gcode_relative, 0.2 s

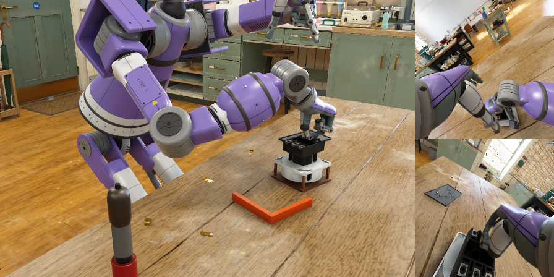R 536 48 864, 2 11 -99, 40 91 11, 0, tips 18 41 105, 19 53 107, 7 45 63, -10 43 56. L 483 -25 1133, 0 0 -100, -100 0 0, 72, tips 15 12 123, 15 -105 124, 6 -44 74, -10 -40 66. Base. Camera 888 -944 1254, -54 77 -36, 82 57 0

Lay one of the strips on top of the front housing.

T1 G91 G1 X-1.0 Y0.5 Z0.0 A-0.6 B-1.6 C2.1 S0.0
T2 G91 G1 X0.0 Y0.0 Z0.0 A0.0 B0.0 C0.0 S71.4
